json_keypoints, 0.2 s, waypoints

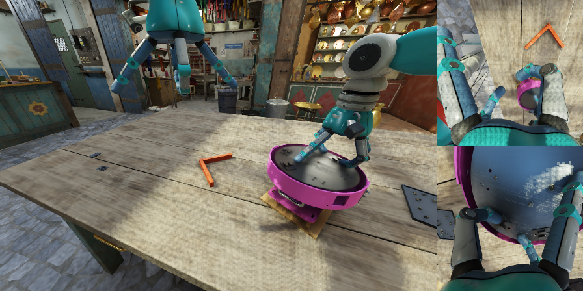R 551 -75 121, 2 -2 -100, 79 61 0, 38, tips 0 -26 111, 96 0 108, 0 25 111, -96 0 108. L 369 216 279, 0 0 -100, 70 71 0, 29, tips 0 21 111, 96 0 109, 0 -21 111, -96 0 109. Base. Head 26 28. Camera 158 41 321, 79 39 -48, 45 -90 0
{"right": {"points": [549.1, -72.9, 241.2, 528.3, -93.1, 121.2, 574.4, -57.8, 121.3], "thumb": [0.0, -26.0, 111.2], "index": [96.4, 0.0, 108.4], "middle": [0.0, 25.5, 111.0], "ring": [-96.2, 0.0, 108.1]}, "left": {"points": [369.3, 215.5, 399.4, 386.2, 233.3, 279.4, 351.7, 198.5, 279.4], "thumb": [0.0, 21.2, 110.9], "index": [96.1, 0.0, 108.5], "middle": [0.0, -21.3, 110.9], "ring": [-96.2, 0.0, 108.6]}, "base": [0.0, 0.0, 0.000], "head": [0.462, 0.497]}

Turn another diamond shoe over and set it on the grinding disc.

{"right": {"points": [549.1, -72.9, 241.0, 528.4, -93.1, 121.0, 574.3, -57.9, 121.1], "thumb": [0.0, -25.7, 110.7], "index": [95.9, 0.0, 108.7], "middle": [0.0, 25.8, 111.1], "ring": [-95.9, 0.0, 108.5]}, "left": {"points": [369.3, 215.5, 399.4, 386.1, 233.2, 279.4, 351.7, 198.6, 279.4], "thumb": [0.0, 20.6, 110.8], "index": [96.4, 0.0, 108.3], "middle": [0.0, -21.4, 110.8], "ring": [-95.7, 0.0, 108.3]}, "head": [0.463, 0.497]}
